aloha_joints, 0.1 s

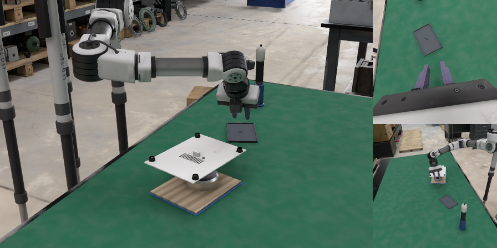R joints 70 80 -94 102 -67 76 -73, 693 -31 137, -10 57 -81, 98 18 0, 27. Torso joints 678. Base. Camera 1153 -1236 670, -43 81 -40, 88 47 -1
[1.225, 1.401, -1.638, 1.780, -1.162, 1.325, -1.269, 0.24, 0.678, 0.000, 0.000, 0.000]

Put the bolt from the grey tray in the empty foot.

[1.096, 1.311, -1.640, 1.688, -1.071, 1.443, -1.487, 0.24, 0.678, 0.000, 0.000, 0.000]
